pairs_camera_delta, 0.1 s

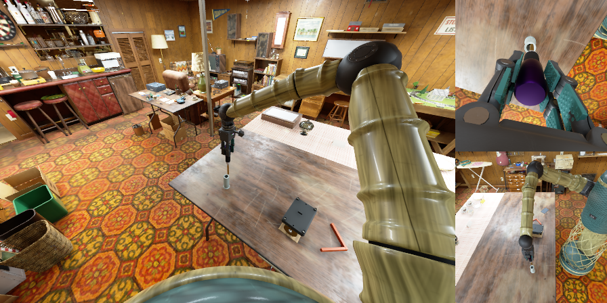R 1 -5 861, 0 78 63, -51 54 -67, 33. Camera 1633, 0 -77 -63

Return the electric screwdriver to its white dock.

position x=-10 y=+0 z=+5 rotation rx=+0.4 ry=+0.0 rz=+0.0 grip=-33
